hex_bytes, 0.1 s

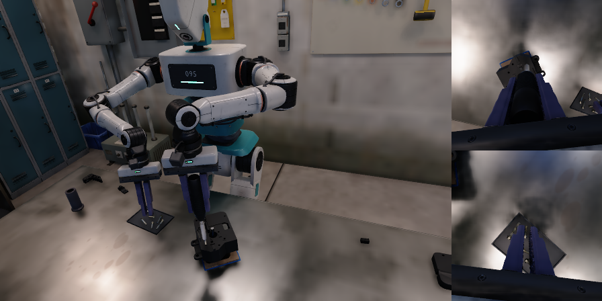R -324 626 748, 1 97 -24, -100 0 -5, 9. L -116 487 588, 0 100 -1, -100 0 -1, 32. Base. Camera 703, -4 48 87, 100 9 0

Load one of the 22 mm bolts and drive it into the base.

800800800800800800EC97F37F3800800800800FFF800800800
